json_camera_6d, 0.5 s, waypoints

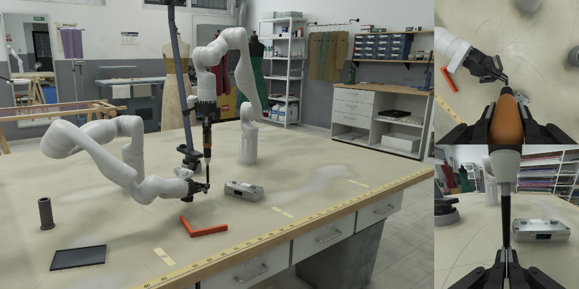R -50 170 1401, 57 5 82, 80 16 -57, 2. L -39 -29 1365, 0 97 26, 2 -26 97, 36. Camera 599, 0 -96 -27
{"right": {"position": [-0.050, 0.170, 1.401], "rotation": [0.163, -0.986, -0.048, 0.804, 0.161, -0.572], "gripper": 0.002}, "left": {"position": [-0.039, -0.029, 1.365], "rotation": [-1.000, -0.003, 0.018, 0.018, -0.259, 0.966], "gripper": 0.036}}

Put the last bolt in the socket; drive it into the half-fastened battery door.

{"right": {"position": [-0.050, 0.169, 1.401], "rotation": [0.162, -0.986, -0.049, 0.804, 0.160, -0.573], "gripper": 0.000}, "left": {"position": [-0.039, -0.029, 1.365], "rotation": [-0.928, -0.097, 0.360, 0.373, -0.240, 0.896], "gripper": 0.020}}
